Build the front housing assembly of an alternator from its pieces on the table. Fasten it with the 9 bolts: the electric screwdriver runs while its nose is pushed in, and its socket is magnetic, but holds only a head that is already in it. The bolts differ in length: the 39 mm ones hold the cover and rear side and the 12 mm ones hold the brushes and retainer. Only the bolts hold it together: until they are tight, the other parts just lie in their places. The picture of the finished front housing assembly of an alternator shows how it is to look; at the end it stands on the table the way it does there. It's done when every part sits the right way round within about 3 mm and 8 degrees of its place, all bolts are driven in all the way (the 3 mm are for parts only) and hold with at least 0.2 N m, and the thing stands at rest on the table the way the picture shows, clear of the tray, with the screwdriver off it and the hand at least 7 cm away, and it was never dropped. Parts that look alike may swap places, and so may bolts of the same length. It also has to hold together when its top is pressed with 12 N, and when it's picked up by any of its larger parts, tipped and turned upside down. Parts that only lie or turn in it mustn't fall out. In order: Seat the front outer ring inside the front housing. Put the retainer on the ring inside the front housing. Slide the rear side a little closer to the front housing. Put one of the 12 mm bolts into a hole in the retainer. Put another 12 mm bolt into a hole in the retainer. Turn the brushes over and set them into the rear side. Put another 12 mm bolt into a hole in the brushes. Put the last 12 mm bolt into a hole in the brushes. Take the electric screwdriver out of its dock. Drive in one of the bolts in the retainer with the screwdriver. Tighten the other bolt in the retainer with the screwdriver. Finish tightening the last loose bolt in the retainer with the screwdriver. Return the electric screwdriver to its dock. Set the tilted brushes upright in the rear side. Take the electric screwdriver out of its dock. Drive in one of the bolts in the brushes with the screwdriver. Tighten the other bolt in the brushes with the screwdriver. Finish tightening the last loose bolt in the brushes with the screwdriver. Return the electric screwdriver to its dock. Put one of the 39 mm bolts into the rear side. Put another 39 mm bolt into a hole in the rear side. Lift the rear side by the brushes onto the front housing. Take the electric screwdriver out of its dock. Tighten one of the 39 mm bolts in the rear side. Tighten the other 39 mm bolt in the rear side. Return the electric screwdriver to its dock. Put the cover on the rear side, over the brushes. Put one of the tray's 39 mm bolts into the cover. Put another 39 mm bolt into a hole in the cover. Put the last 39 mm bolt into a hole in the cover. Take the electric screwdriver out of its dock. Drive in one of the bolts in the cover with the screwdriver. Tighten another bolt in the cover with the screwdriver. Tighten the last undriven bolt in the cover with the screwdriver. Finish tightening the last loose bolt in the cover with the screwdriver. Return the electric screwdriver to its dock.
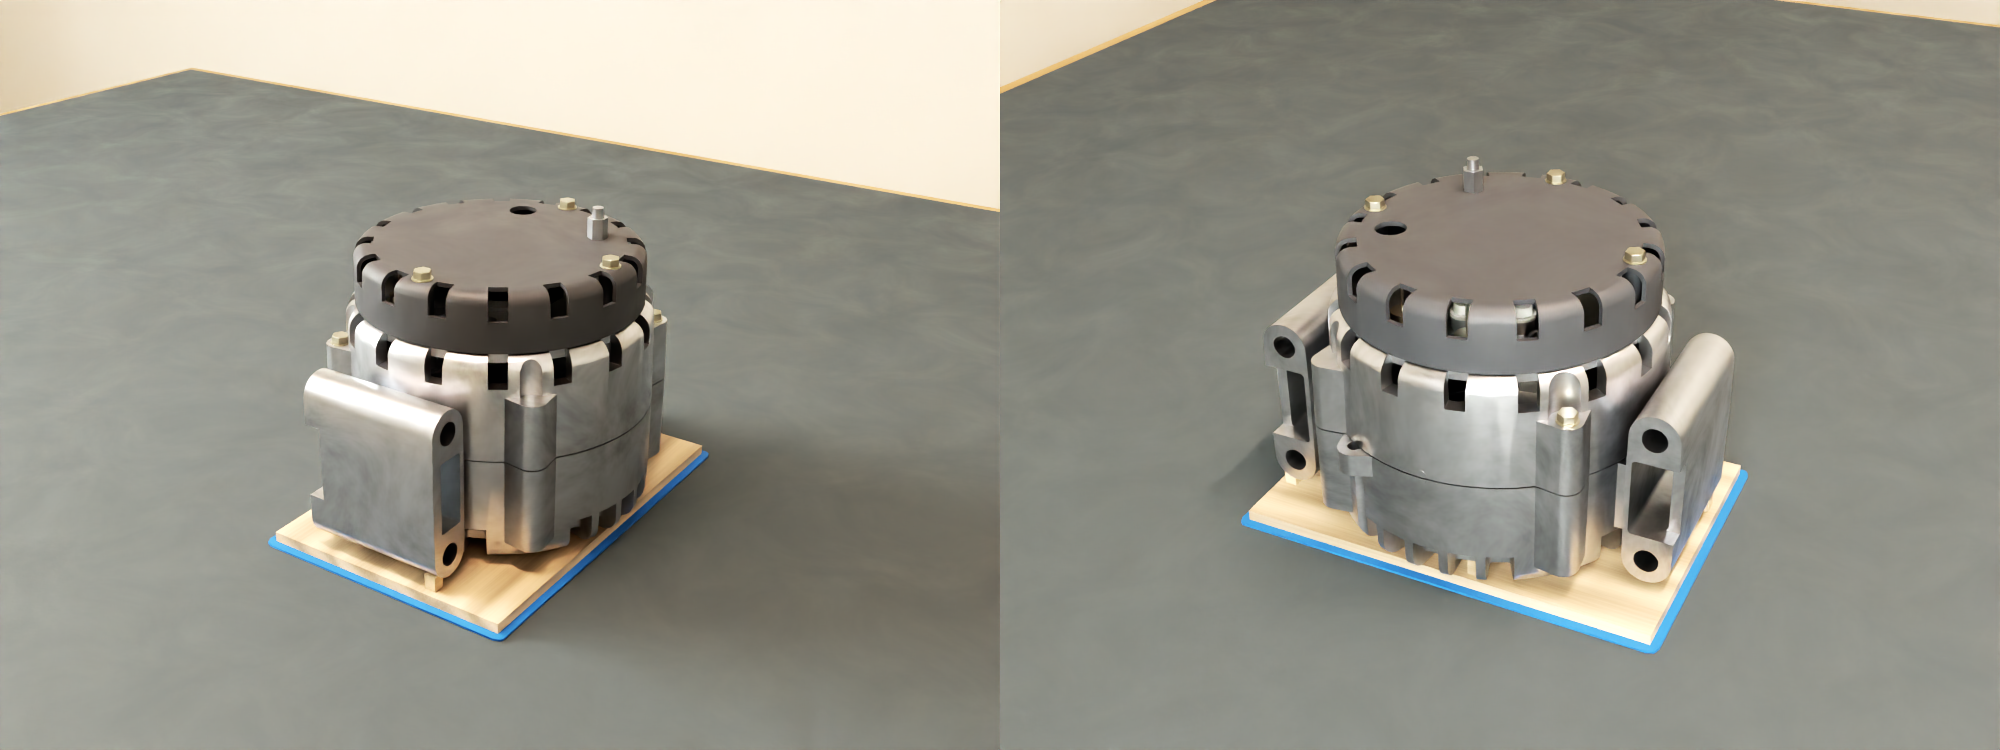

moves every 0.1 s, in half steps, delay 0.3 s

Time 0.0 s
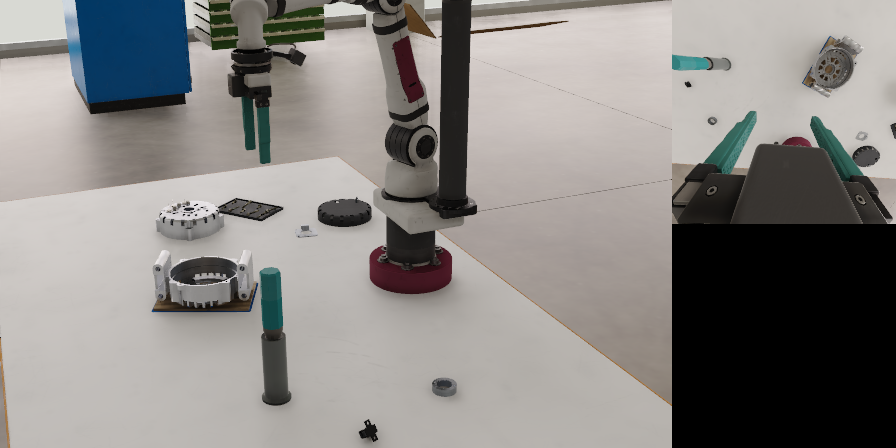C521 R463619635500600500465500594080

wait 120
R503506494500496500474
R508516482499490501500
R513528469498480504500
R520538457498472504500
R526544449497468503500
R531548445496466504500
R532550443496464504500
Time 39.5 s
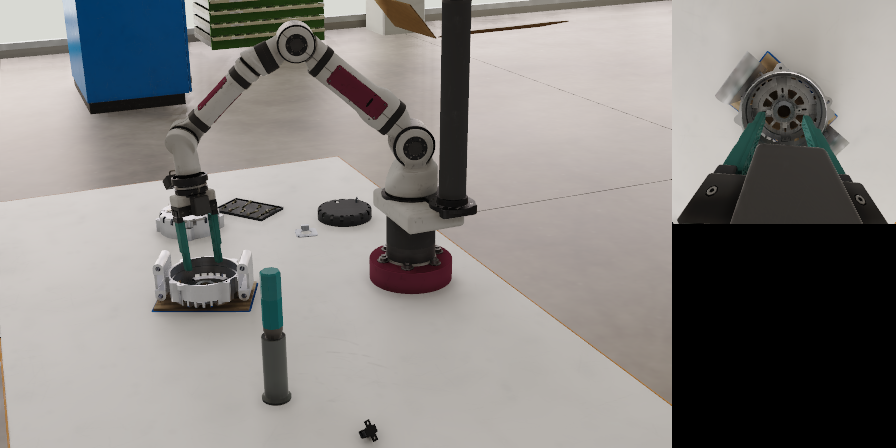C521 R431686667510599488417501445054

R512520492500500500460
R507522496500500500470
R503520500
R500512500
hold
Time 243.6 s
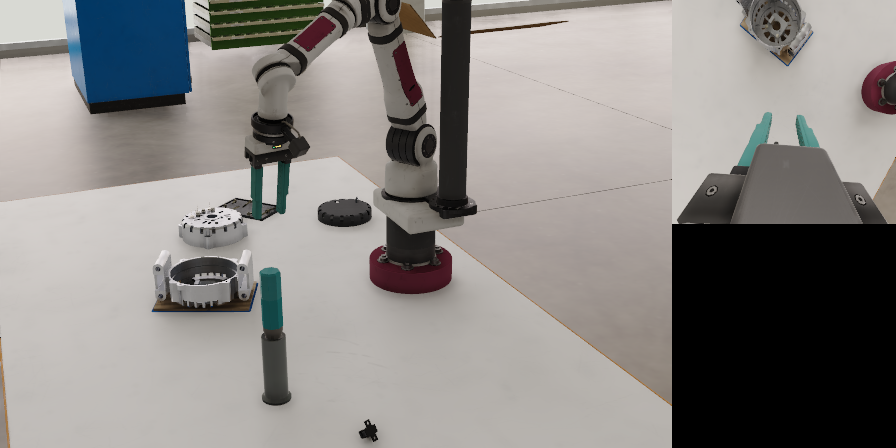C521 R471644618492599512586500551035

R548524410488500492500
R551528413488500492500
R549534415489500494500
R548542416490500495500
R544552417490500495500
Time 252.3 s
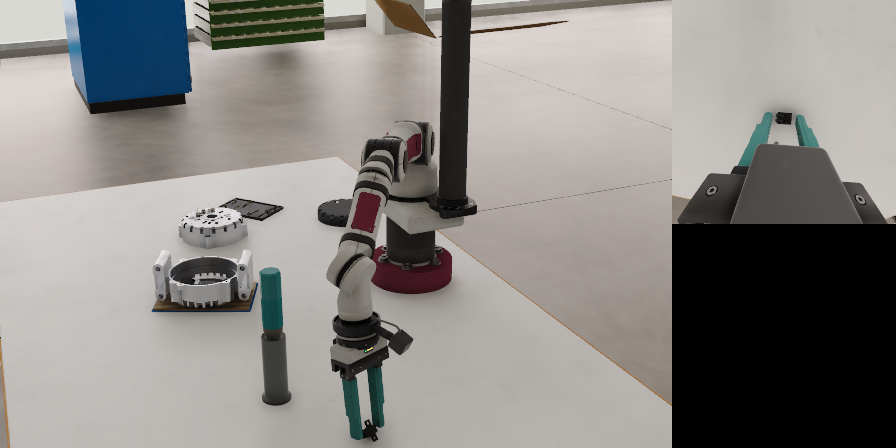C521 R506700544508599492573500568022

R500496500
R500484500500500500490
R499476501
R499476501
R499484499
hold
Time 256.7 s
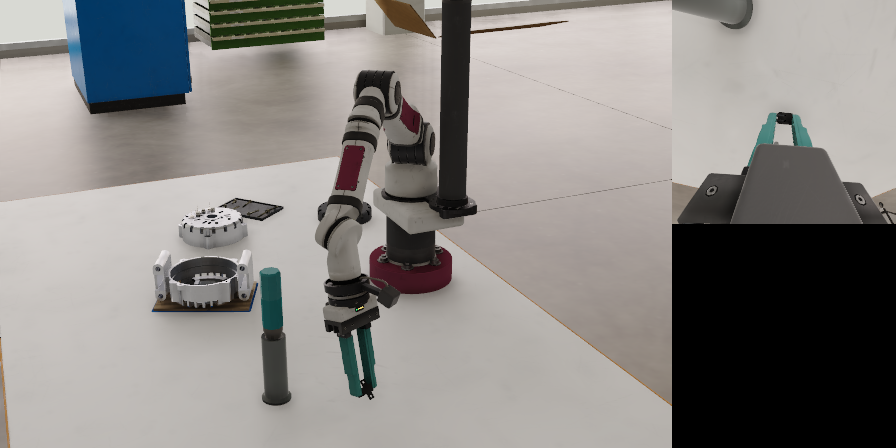C521 R505693566514598484572500569022

R474494581487496480500
R469496566483496478500
R463498555481494476500
R459498550479494474500
R459498550476494473500
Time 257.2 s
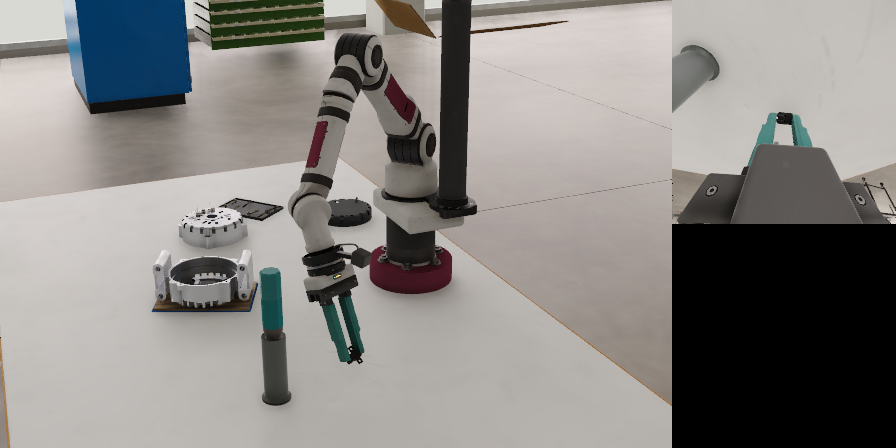C521 R499691590531590470570499571022

R462498553474496475500
R466500558476496473500
R469504558477494472500
R471514554477494472500
R472526547478496476500
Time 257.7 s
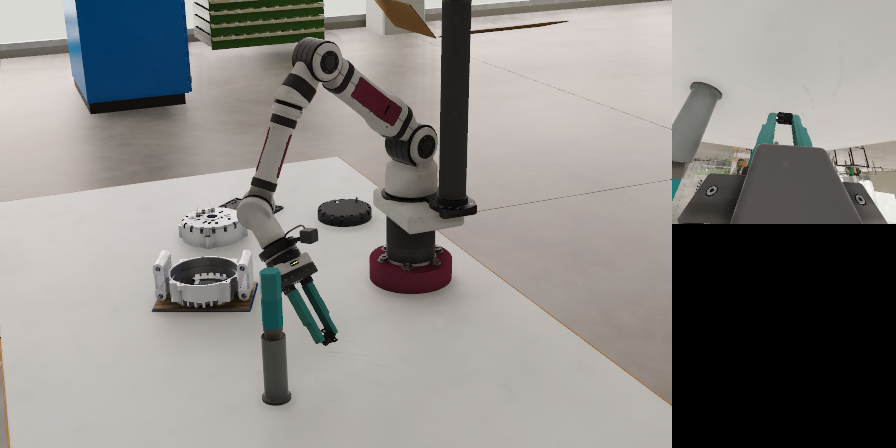C521 R489690603551573454567500574022

R476530536483498481500
R483530523489498485500
R491522514495498491500
R497510506
hold
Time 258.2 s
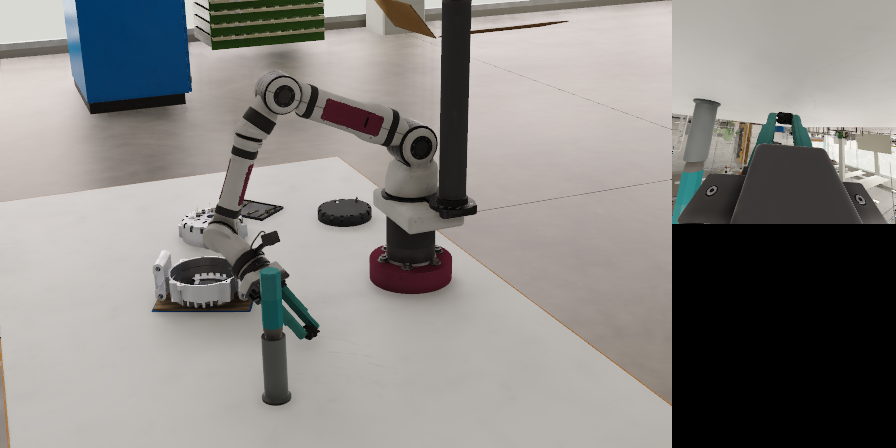C521 R483696615566551445564500577022

hold
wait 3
R500504500
R501508499
R501510499
R500512500
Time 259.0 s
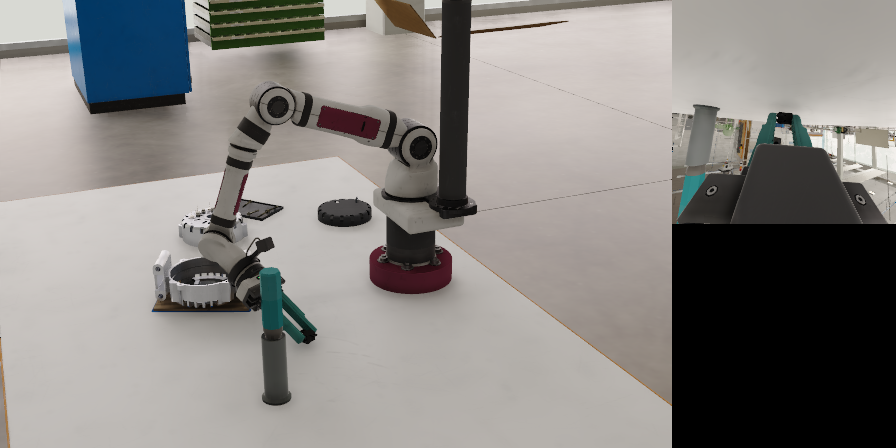C521 R482697615567550445564500577022

R499512501
R500510500
R500500500
hold
hold
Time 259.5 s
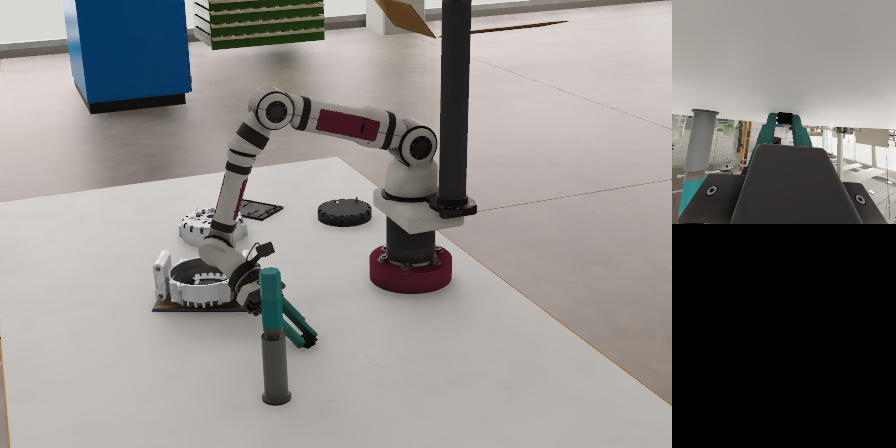C521 R482700615567549444564500577022

hold
hold
hold
hold
R500500500500500500514
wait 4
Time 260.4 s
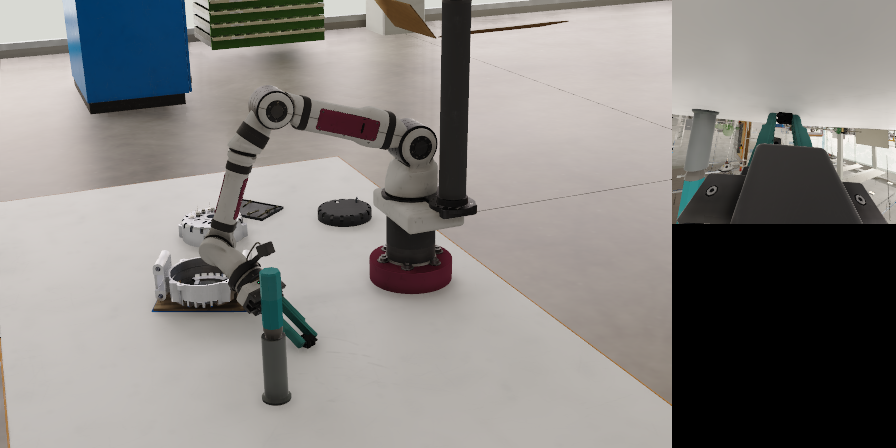C521 R482700615567550445564500577025

R494496505
R487490512
R481486515
R481484517
R482484516
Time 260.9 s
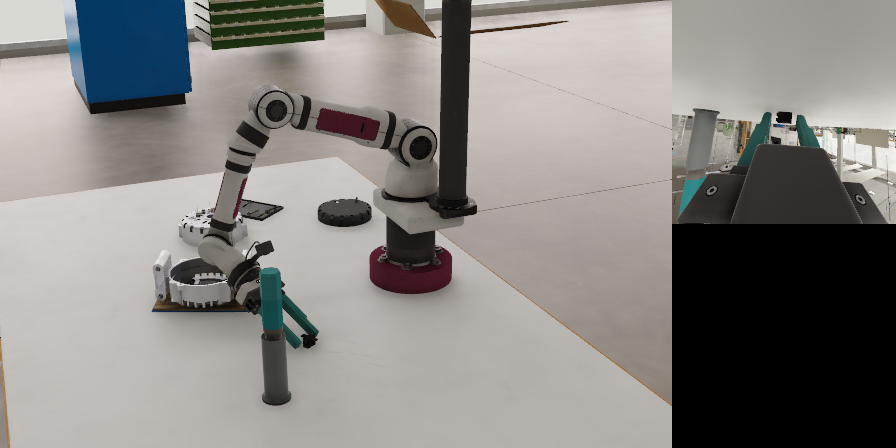C521 R481699616567550445564500577036

R485486513
R488492508
hold
hold
hold
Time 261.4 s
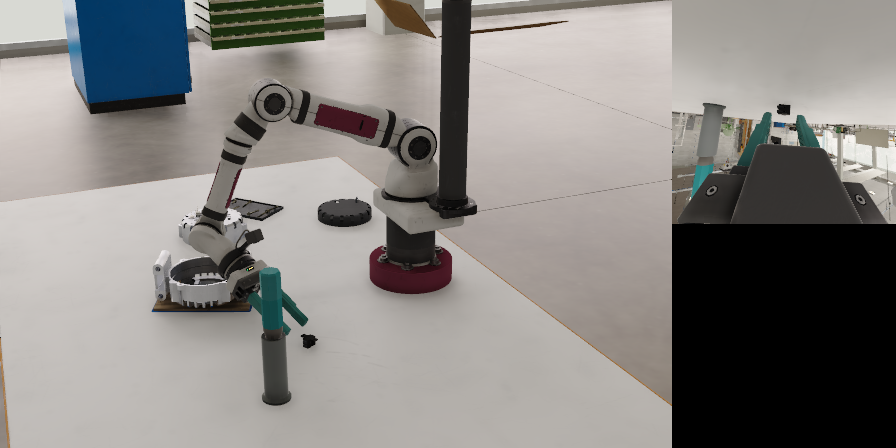C521 R476695620567550445564500577036

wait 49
R500498500503502503485
R499494496504508507500
R498492491508516512500
R496490490512522513500
R496490490516524515500
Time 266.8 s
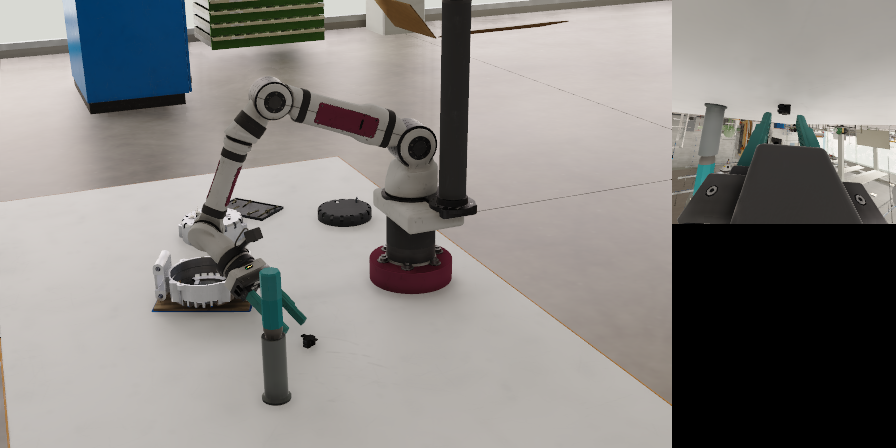C521 R476694620564553444566500575030

R496492490519526515500
R498492491521526514500
R498492491521526514500
R498492491521526514500
R497494494521528511500
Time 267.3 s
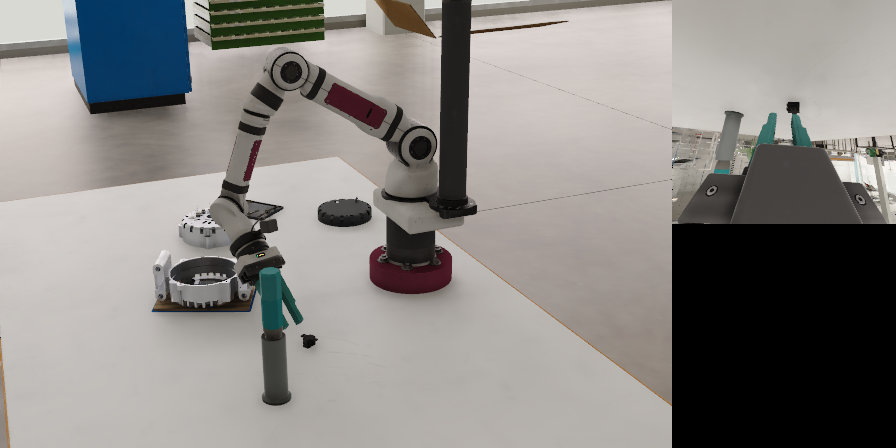C521 R475692617542569441582500558021

R497494494522528510500
R497494494522526510500
R499494493524526508500
R500496494524528505500
R502496496524526505500
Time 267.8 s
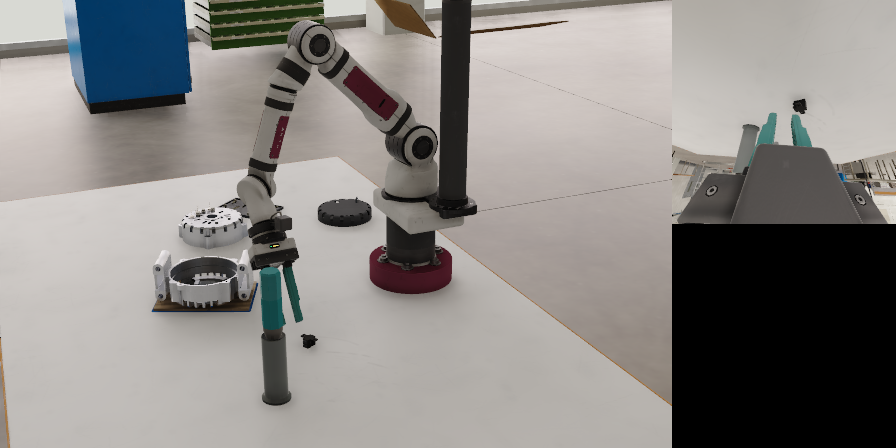C521 R475690615520584449594499535021

R500494494522524504500
R500496494520524504500
R500498497518522502500
R500500497517520501500
R500500494517520501500
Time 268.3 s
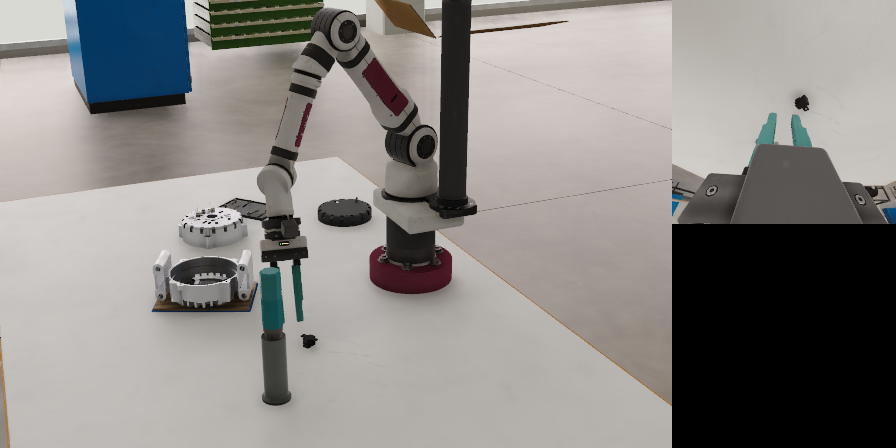C521 R475689614504594467600499509021

R503502494516520499500
R504502496517522498500
R503502497520524498500
R503504497521526497500
R504504499523526495500
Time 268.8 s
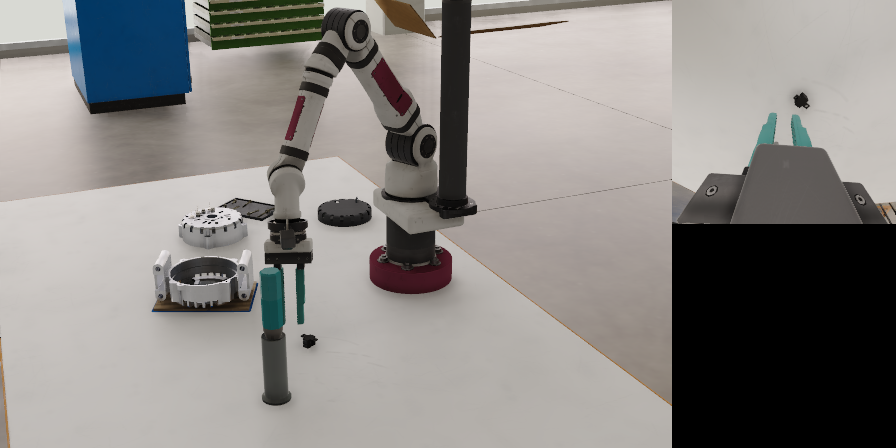C521 R475690613500598483599498489021

R504504499524528494500
R506504497524528494500
R504504496524528494500
R507506496523528493500
R510508496522528491500
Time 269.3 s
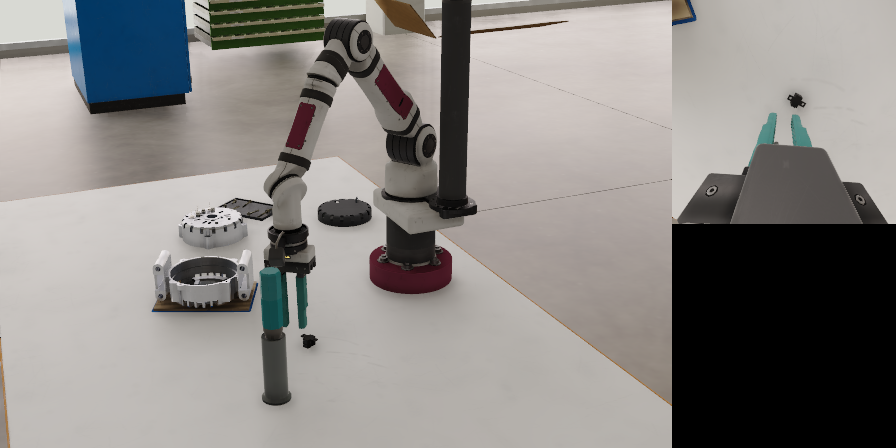C521 R476691612503600502594498467021

R509508495520526490500
R509508495517522490500
R507506496513518491500
R504504496509514492500
R503502497506510495500
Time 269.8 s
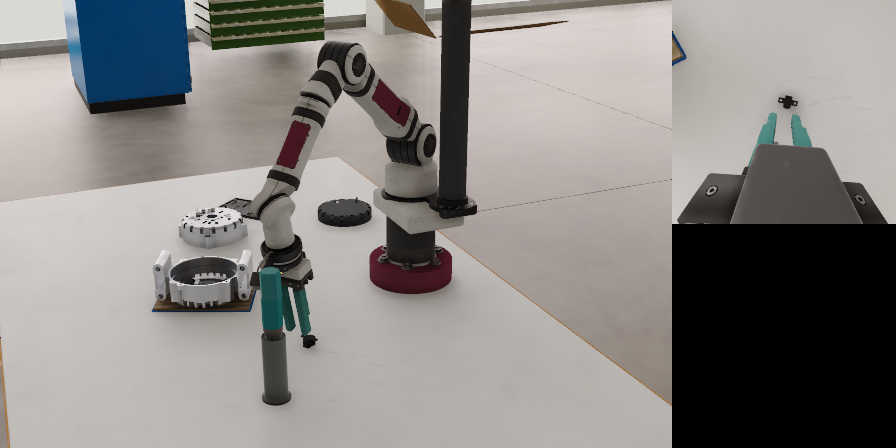C521 R479693611516596522582499443021

hold
hold
hold
hold
hold
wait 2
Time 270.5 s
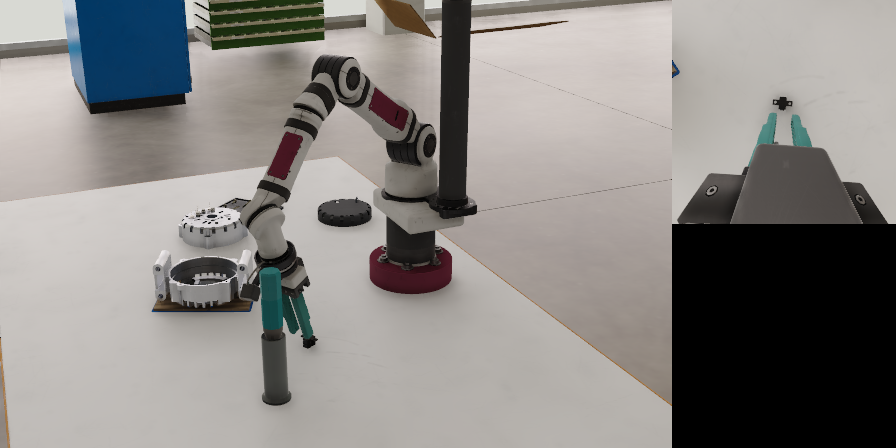C521 R479693611520595524579499438021

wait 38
R500506503
R500518508499502501500
R501526510500504503500
R502526509
R504524507
R503522506
R501516504
